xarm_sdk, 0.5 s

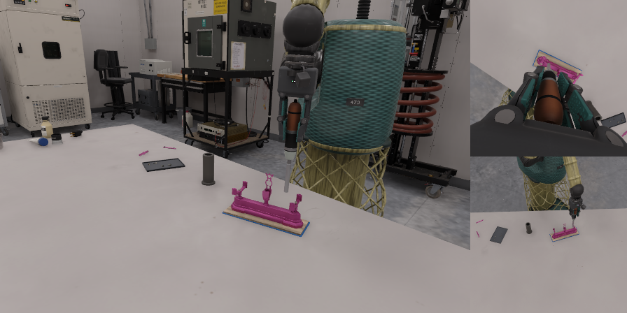R 655 -191 258, 1 -1 -100, -11 -99 1, 28. Camera 1378 -160 429, -92 -22 -32, -24 97 3
arm.set_servo_cartesian([654.6, -191.0, 258.0, 179.4, -0.7, -6.3])
arm.set_gripper_position(211)

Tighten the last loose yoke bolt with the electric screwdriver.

arm.set_servo_cartesian([652.4, -165.3, 240.8, 179.8, 0.0, -6.5])
arm.set_gripper_position(3)
